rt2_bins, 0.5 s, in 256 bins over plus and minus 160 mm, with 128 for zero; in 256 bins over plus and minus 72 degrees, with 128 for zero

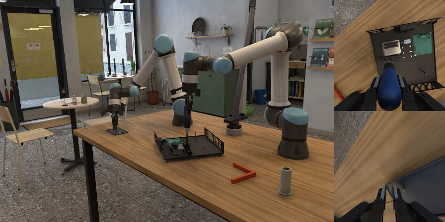R 544 -545 46, 27 34 -90, -56 -71 -43, 13. L 447 60 234, 6 -5 -100, -61 -79 0, 32. Camera 1423 1109 567, -61 -76 -22, -78 63 -3

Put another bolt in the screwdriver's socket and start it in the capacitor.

0 128 128 128 128 128 128 216 126 125 124 128 128 128 255
